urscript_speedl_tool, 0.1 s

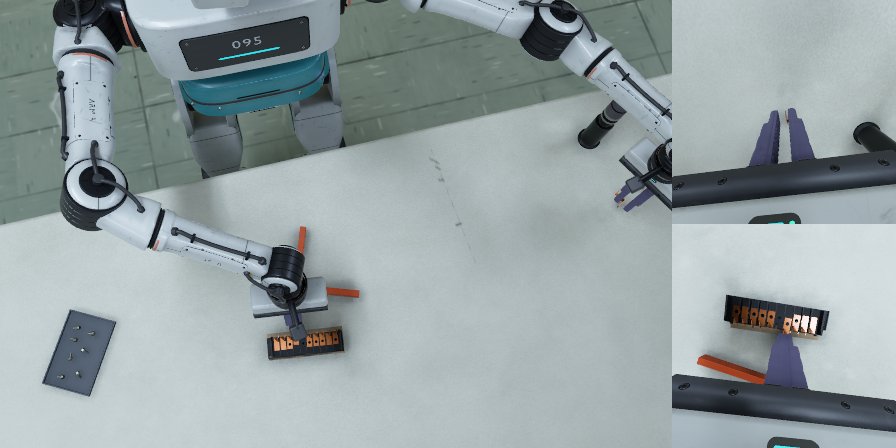R -70 1241 162, 2 98 -21, -99 0 -12, 0. L 593 1225 410, 2 100 -4, -63 4 77, 14. Base. Camera 1278, 1 96 28, 100 -1 0

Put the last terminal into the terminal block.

speedl(in_tool([0.006, -0.002, 0.003, 0.00, 0.00, 0.00]), a=5) # right
rq_move(255) # right
speedl(in_tool([0.000, 0.000, 0.000, 0.00, 0.00, 0.00]), a=5) # left
rq_move(227) # left
set_base([0.000, 0.000, 0.00])
